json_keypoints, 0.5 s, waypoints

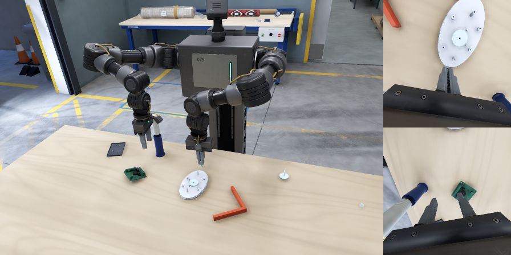R 450 -231 152, 0 0 -100, 99 11 0, 48. L 430 13 75, -1 0 -100, 6 -100 0, 3. Base. Camera 1369 365 865, -79 -32 -52, -33 94 -7
{"right": {"points": [449.7, -231.3, 271.6, 416.2, -235.2, 151.6, 483.9, -227.7, 151.7]}, "left": {"points": [430.8, 12.2, 195.3, 430.7, 1.2, 75.2, 429.5, 23.9, 75.3]}, "base": [0.0, 0.0, 0.000]}

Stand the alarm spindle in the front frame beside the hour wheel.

{"left": {"points": [492.3, -18.4, 187.8, 492.5, -28.7, 67.8, 493.5, -8.7, 67.8]}, "base": [0.0, 0.0, -0.001]}
